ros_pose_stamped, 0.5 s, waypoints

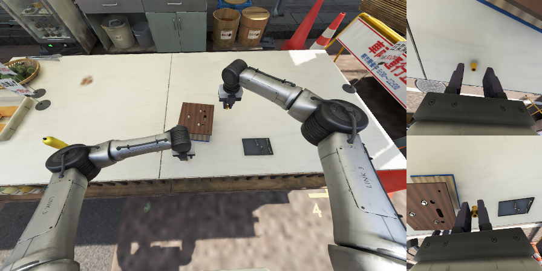R 646 -136 159, 0 0 -100, 0 -100 0, 16. L 439 72 56, 0 0 -100, 1 -100 0, 40. Base. Head -2 63. Camera 223 -3 671, 45 -2 -89, -4 -100 0
right_pose: {position: {x: 0.6460, y: -0.1362, z: 0.1592}, orientation: {x: 1.000, y: 0.000, z: -0.002, w: 0.001}}
right_gripper: {position: 0.0162}
left_pose: {position: {x: 0.4386, y: 0.0718, z: 0.0563}, orientation: {x: -1.000, y: -0.003, z: -0.002, w: 0.002}}
left_gripper: {position: 0.0402}
base: {forward: 0.0000, left: 0.0000, turn_left: 0.000}
head: {pan: -0.042, tilt: 1.099}

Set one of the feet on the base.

right_pose: {position: {x: 0.6809, y: -0.0656, z: 0.1452}, orientation: {x: 1.000, y: 0.000, z: 0.000, w: 0.001}}
right_gripper: {position: 0.0104}
left_pose: {position: {x: 0.4380, y: 0.0723, z: 0.0572}, orientation: {x: -1.000, y: -0.003, z: -0.002, w: 0.002}}
base: {forward: 0.0000, left: 0.0001, turn_left: 0.000}
